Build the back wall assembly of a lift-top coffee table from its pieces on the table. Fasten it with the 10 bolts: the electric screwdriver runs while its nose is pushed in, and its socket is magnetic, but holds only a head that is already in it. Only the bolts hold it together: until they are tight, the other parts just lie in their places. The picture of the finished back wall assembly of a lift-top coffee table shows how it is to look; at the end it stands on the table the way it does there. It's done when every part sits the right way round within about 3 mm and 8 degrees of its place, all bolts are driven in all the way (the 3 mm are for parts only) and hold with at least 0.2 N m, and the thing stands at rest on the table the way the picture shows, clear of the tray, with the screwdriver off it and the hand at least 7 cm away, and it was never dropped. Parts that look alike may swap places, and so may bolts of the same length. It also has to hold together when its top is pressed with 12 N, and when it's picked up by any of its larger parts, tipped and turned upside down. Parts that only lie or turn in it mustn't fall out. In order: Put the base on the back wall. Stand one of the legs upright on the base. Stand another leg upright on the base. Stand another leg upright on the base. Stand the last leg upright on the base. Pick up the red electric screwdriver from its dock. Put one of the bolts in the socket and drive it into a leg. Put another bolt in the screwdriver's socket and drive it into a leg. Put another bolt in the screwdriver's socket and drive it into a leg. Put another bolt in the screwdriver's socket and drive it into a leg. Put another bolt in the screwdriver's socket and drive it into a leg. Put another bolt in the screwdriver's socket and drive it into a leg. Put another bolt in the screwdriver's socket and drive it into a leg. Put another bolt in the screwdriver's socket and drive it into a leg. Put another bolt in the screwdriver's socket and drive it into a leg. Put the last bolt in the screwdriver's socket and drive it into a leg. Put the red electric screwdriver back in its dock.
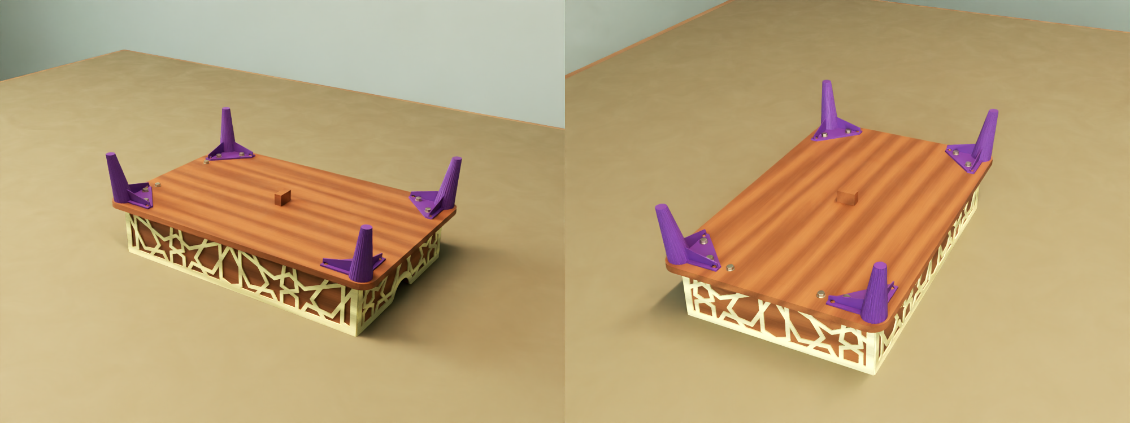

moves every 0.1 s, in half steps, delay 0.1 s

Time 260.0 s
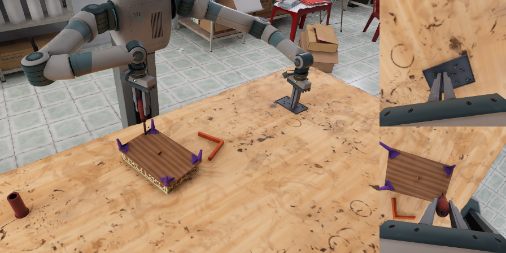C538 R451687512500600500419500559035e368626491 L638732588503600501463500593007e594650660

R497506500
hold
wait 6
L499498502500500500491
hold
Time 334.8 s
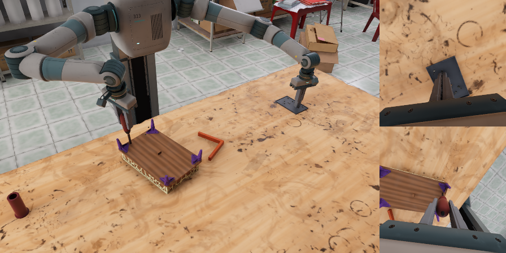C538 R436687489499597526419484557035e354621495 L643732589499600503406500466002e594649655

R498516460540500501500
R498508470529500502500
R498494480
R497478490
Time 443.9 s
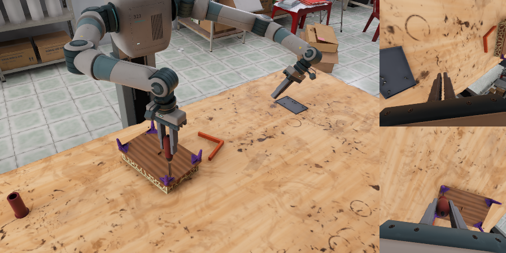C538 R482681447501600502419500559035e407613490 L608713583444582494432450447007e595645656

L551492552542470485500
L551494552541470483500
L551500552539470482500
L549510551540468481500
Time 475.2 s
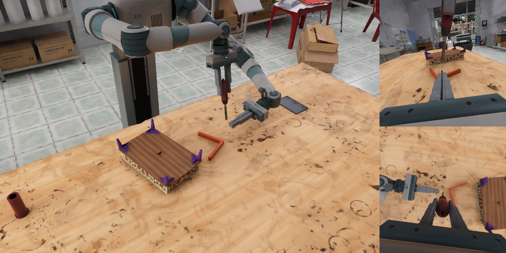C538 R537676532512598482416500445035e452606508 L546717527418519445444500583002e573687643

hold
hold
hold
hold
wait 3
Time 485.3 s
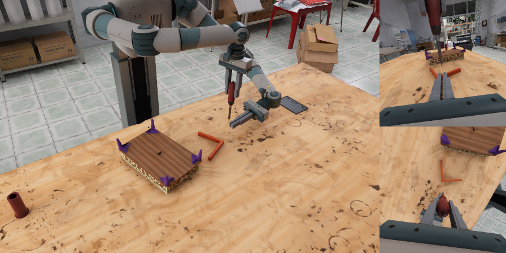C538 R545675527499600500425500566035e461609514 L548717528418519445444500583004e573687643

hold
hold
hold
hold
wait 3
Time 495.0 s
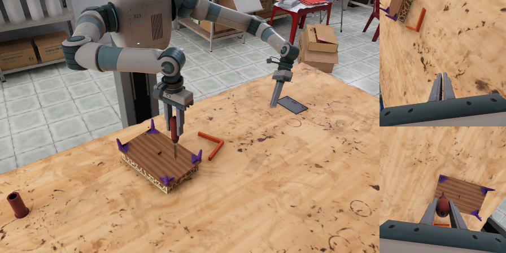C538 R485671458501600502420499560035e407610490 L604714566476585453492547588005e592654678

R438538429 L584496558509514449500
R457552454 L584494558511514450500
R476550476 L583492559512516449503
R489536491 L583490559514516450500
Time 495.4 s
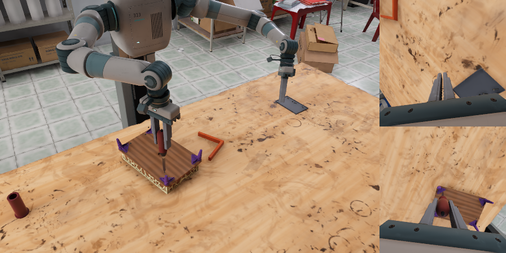C538 R476677447500600502419499559035e402612489 L617714574496591458511542590005e592648683

L583488559514516450500
L586486559515516451500
L583488559515516451500
L583488559518514451500
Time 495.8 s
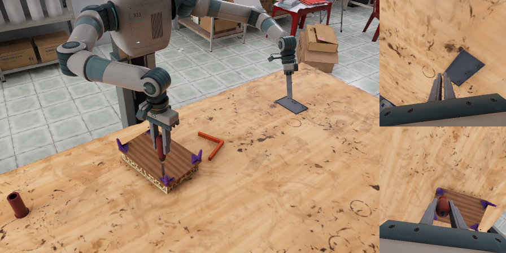C538 R476680446500600501420499559035e402614489 L630713583516592464528530591006e592644688

L576498556518514451500
L569516551518514453500
L555532543519512456503
L536542528515510464500
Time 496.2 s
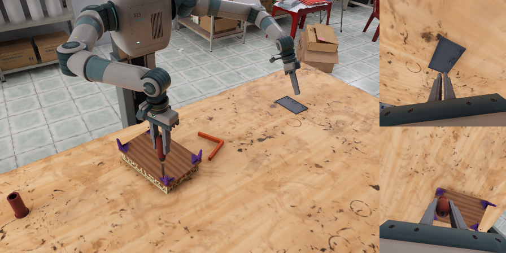C538 R476680446500600501420499559035e402614489 L642714591536588471541513590006e592642692

L521538516512508471500
L508524506
R496496502
hold
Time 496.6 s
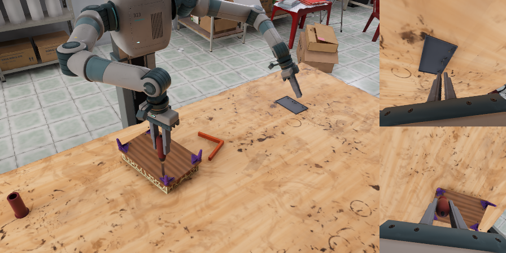C538 R476680446500600501420499559035e402614489 L646720594547584474546502589009e591644692

hold
L496498502
hold
hold
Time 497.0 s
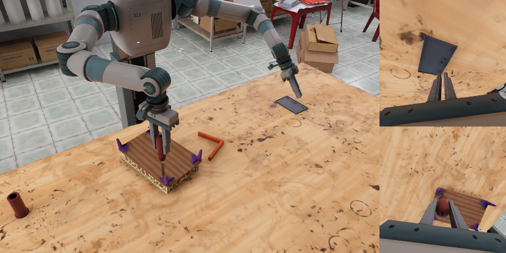C538 R476680446500600501420499559035e402614489 L646720594548584474546501589009e591645692

hold
hold
hold
hold
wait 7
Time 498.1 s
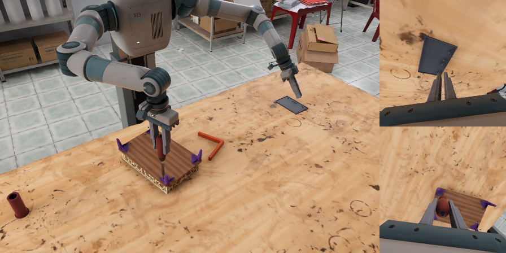C538 R476680446500600501420499559035e402614489 L646720594548584474546501589009e591645692

hold
hold
R496500502
R496504502
R494508501
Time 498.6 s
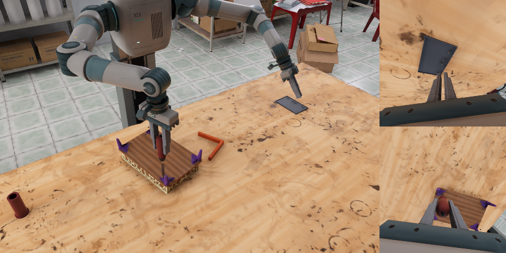C538 R476680446500600501420499559035e402614489 L646720594548584474546501589009e591645692

R494508501
R494508501
R496506502
R496506502
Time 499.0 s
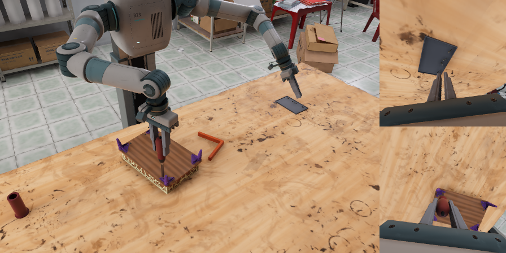C538 R475682446500600501420499559035e401615489 L646720594548584474546501589009e591645692

R496504502
R496496502
hold
hold
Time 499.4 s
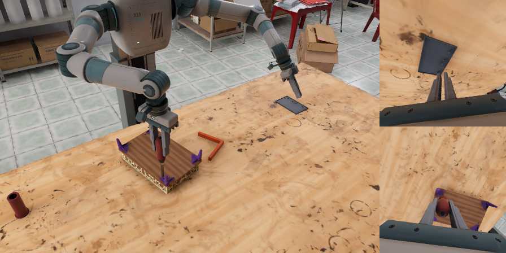C538 R475682446500600501420500559035e401616489 L646720594548584474546501589009e591645692

hold
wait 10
R499494502
hold
R499498502
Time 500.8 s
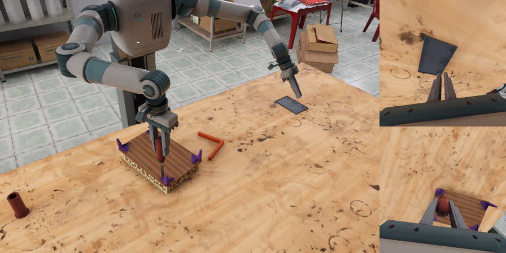C538 R475682446500600501420499559035e401615489 L646720594548584474546501589009e591645692

R499502502
R498504503
R496504502
R496504502
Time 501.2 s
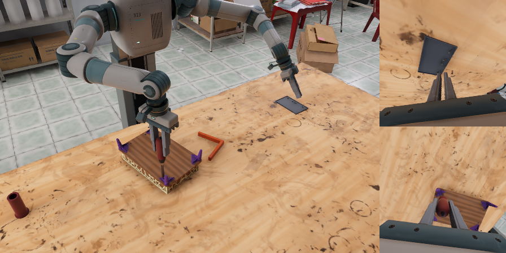C538 R475683446500600501420499559035e401616489 L646720594548584474546501589009e591645692

R497504500
R497506500
R499506502
R499506502
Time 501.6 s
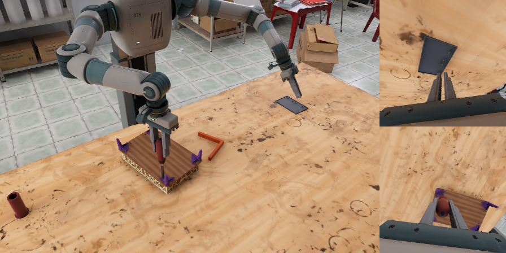C538 R475684446500600501420499559035e401616489 L646720594548584474546501589009e591645692

R498504503
R496496502
hold
R497496500
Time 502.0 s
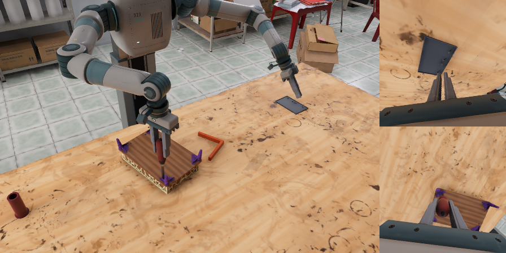C538 R475684447500600501420500559035e401617489 L646720594548584474546501589009e591645692

hold
hold
hold
hold
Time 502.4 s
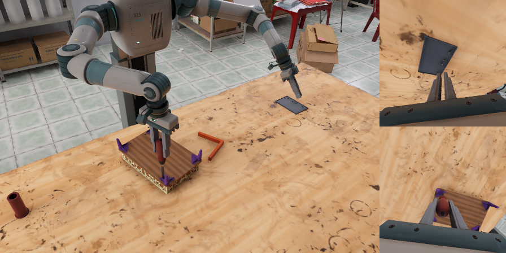C538 R475684446500600501420499559035e401617489 L646720594548584474546501589009e591645692

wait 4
R496498502
R494500501
hold
R494502501
R496504502
R497504500
R497506500
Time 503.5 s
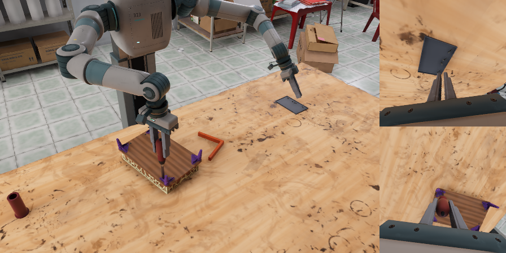C538 R475684446501600501420500559035e401617489 L646720594548584474546501589009e591645692

hold
R497506500
R497506500
R496508502
hold
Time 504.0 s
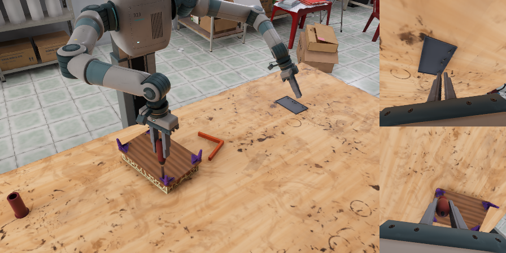C538 R475685446500600501420499559035e401617489 L646720594548584474546501589009e591645692

hold
hold
hold
hold
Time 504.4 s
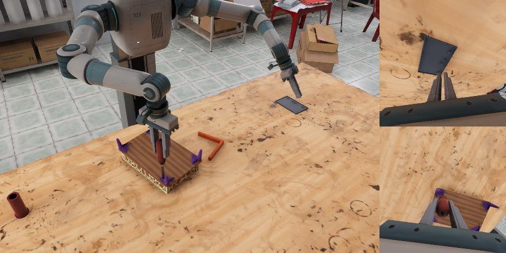C538 R475685447501600501420500559035e401617489 L646720594548584474546501589009e591645692

hold
hold
hold
hold
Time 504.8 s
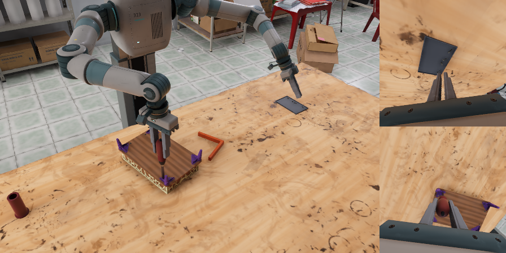C538 R475685447501600501420500559035e401617489 L646720594548584474546501589009e591645692

R497506500
hold
hold
hold
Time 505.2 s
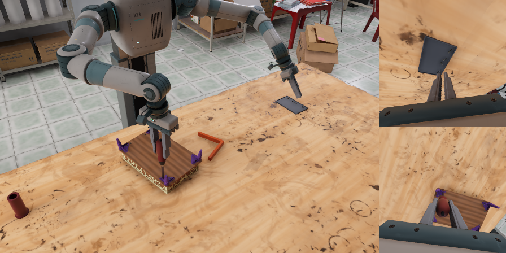C538 R475685446500600501420500559035e401617489 L646720594548584474546501589009e591645692

hold
R496506502
hold
hold
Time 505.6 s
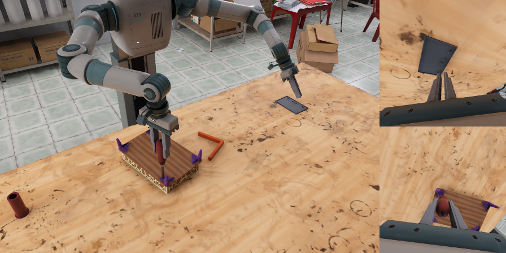C538 R475685446500600501420500559035e401617489 L646720594548584474546501589009e591645692

hold
R497508500
hold
hold
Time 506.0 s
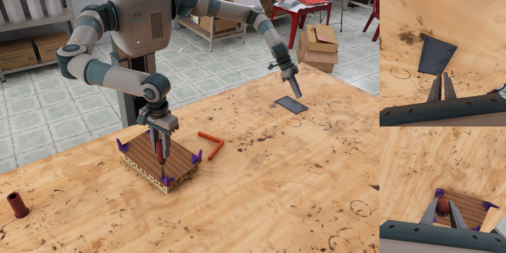C538 R475685446500600501420500559035e401617489 L646720594548584474546501589009e591645692

hold
hold
R496508502
hold
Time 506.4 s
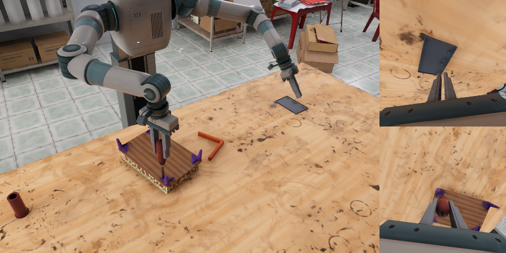C538 R475685446500600501420499559035e401617489 L646720594548584474546501589009e591645692

hold
hold
R497506500501500498500 L497504500
R497508500 L497516500
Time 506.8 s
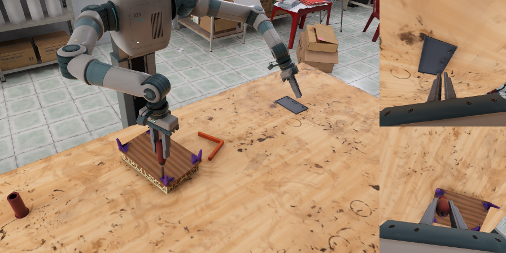C538 R475686447500600501420500559035e401617489 L646720594548584474546501589009e591645692

L497528500500498500500
L497536500
L497538500
L496538502500498500500
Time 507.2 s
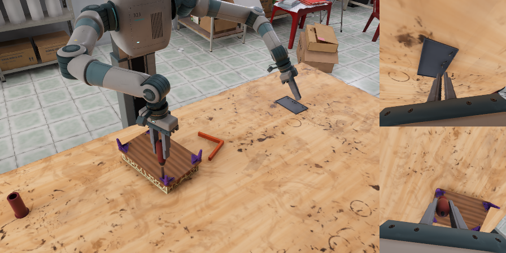C538 R475686446501600501420500559035e401617489 L646724594548584475545501589009e591646691

L498530503
R496508502 L497518500501498498500
hold
hold
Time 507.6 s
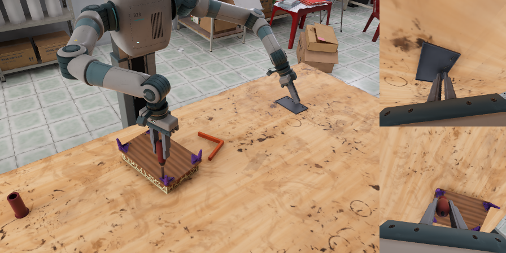C538 R475686446501600501420500559035e401618489 L646729594548584475544501590009e590649690

hold
hold
hold
R499508502 L499498502
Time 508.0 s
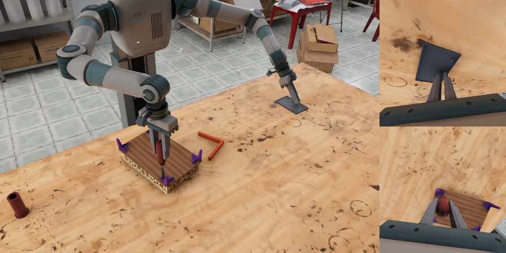C538 R475686446501600501420500559035e401618489 L646729594549584476544500590009e590649690

L499500502
R499508502500500500500
L499502502
L497504500
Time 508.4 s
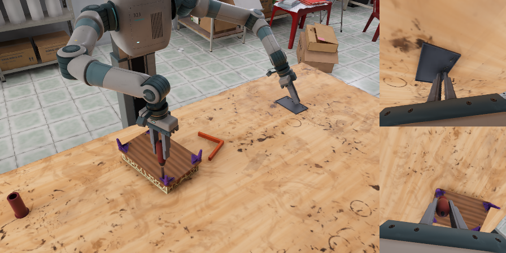C538 R475686446501600501419500559035e401618489 L646730595549584476544500590009e590649690

L497504500
L497506500
L497498500
hold
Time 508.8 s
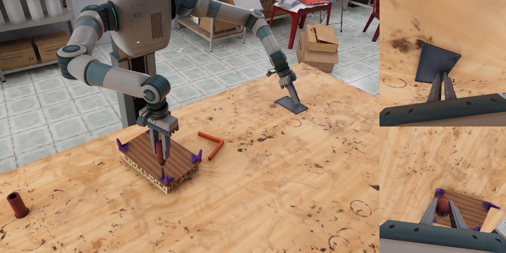C538 R475686446501600501419500559035e401618489 L646730595549584476544500590009e590649690

R497508500
hold
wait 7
L498496499
L498496499500500500503
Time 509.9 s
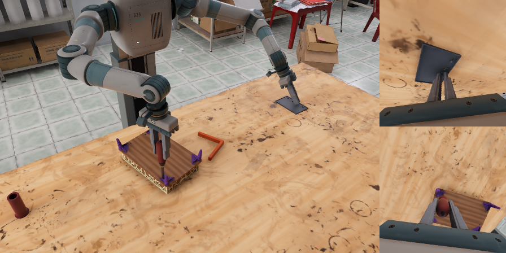C538 R475686446501600501419500559035e401618489 L646730595549584476544500590009e590649690

L498496499500500500503
L499496502500500500497
hold
hold
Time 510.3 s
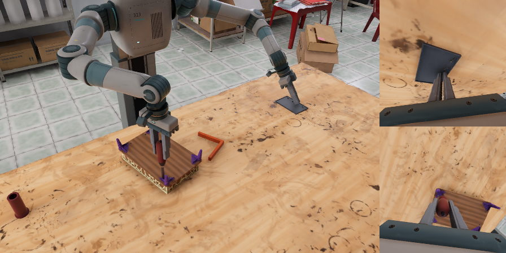C538 R475686446501600501419500559035e401618489 L646730595549584476544500590005e590649690

L497498500504500508500
L493498502508500519500
L490500503515500529500
L486500505519500538500
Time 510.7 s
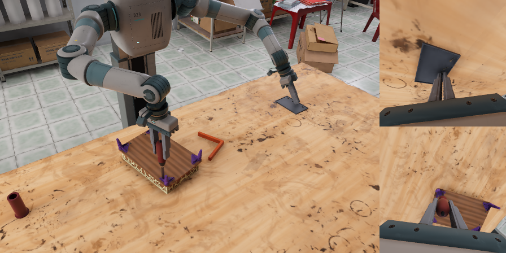C538 R475686446501600501419500559035e401618489 L646730595545587478544500590005e591649689

L485500503519500540500
L484500505521500542500
L488500503519500540500
L492500501517500536500
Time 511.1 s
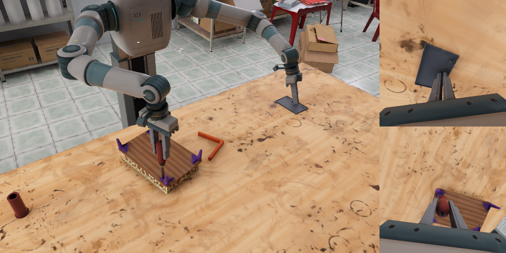C538 R475686446501600502419500559035e401618489 L644731596526596487544500590005e592649682

L497500498517500533500
L500500497517500531500
L498500496512500524500
L497500498508500516500
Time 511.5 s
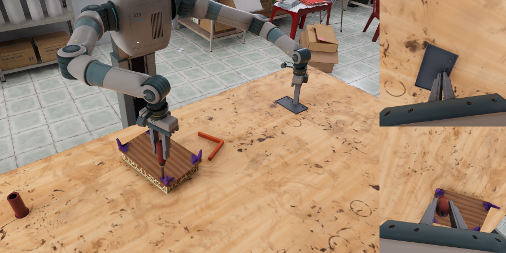C538 R475686446501600501419500559035e401618489 L644731596508600496544500590005e593650672

hold
hold
hold
hold
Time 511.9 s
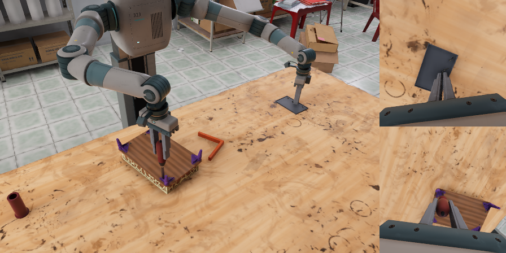C538 R475686446501600501419500559035e401618489 L644731595502600498544500590005e594650666

hold
L498502499
L498504499
L498506499
L498510499
L498498499
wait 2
R496508502
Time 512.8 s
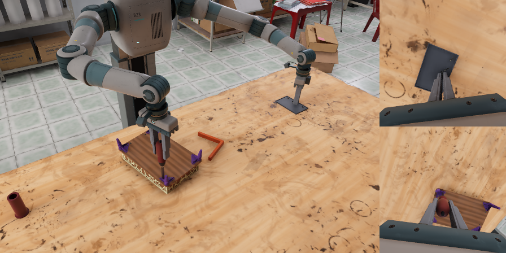C538 R475686446501600502419500559035e401618489 L644732595502600498544500590005e594651666

R496508502
hold
hold
hold
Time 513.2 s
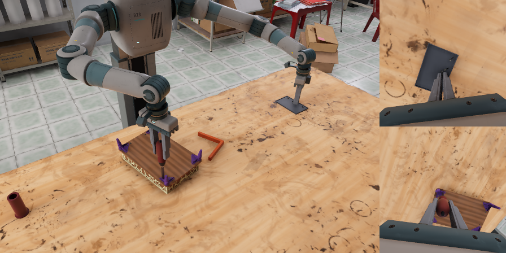C538 R475686446501600501419500559035e401618489 L644731595503600498544501590005e594651666

hold
hold
hold
hold
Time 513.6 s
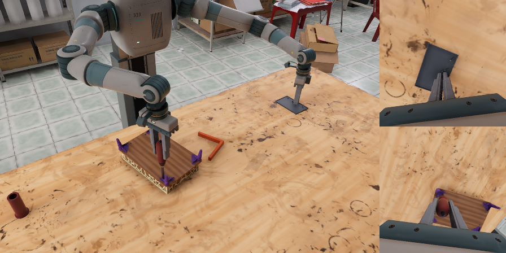C538 R475686446501600501419500559035e401618489 L644731595503600498544501590005e594651666

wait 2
R499502502
R499498502
R504496511491500505500
R514500521481500515500
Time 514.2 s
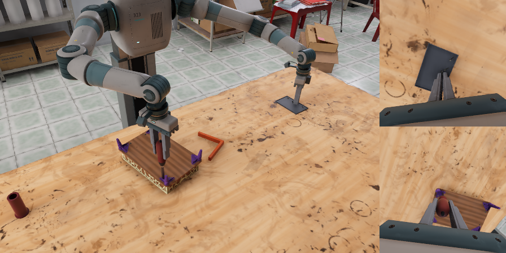C538 R475686446501600501419500559035e401618489 L644731595503600498544501590005e594651666

R521504532471500521500
R527506536468500525500
R528510539466500527500
R528512539466500527500
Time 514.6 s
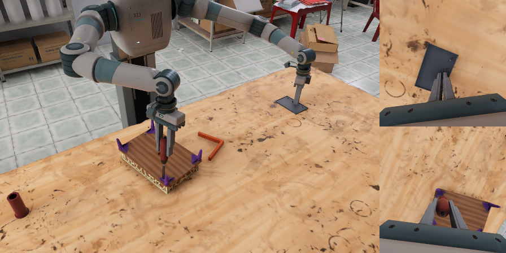C538 R478686450491599490419499559035e405615489 L644731595503600498544501590005e594650666

R526516538466500527500
R526516535468500525500
R519508528475500519500
R511496519
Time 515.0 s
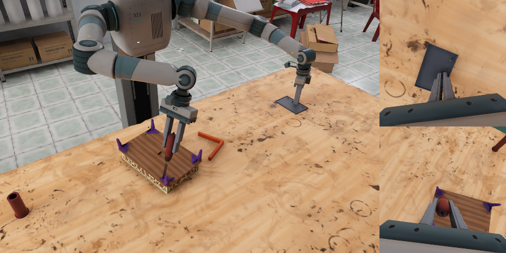C538 R483688456477593471420498559035e415614491 L644731595503600498544501590005e594650666

R506480512
R503468510
R501468508 L496496502
hold
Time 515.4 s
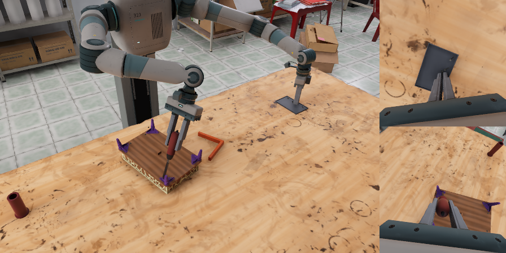C538 R484687458473590466420498560035e419613492 L644731595503600498544500590005e594650666

hold
hold
hold
hold
hold
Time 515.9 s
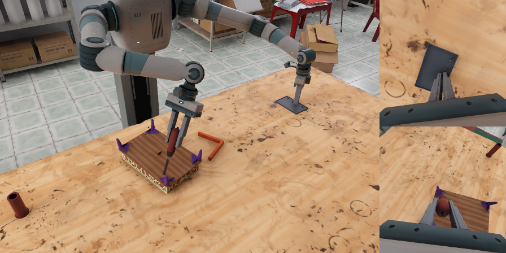C538 R485684458472590466420498560035e419612492 L644731595503600498544501590005e594650667

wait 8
R499492502 L497494500
R499472504 L498480499500502500500
R504448511500498500500 L500464497500506500500
R516434535504488501500 L501456498498516499500
R529432563510478500500 L501456498498526499504
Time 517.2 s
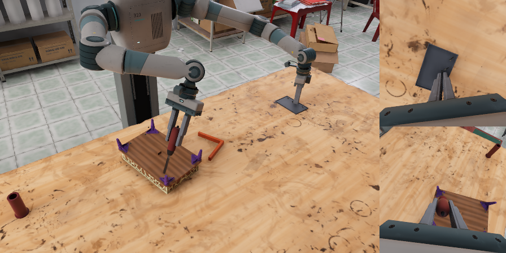C538 R485682459472590466420498560035e419610492 L644729595502600498545500589005e594650667

R544446590513466500500 L500462500500532500500
R554460607516458499500 L501466498500536500500
R557474615517454501500 L501472496500534500500
R559478619517452501500 L501476496500528500500
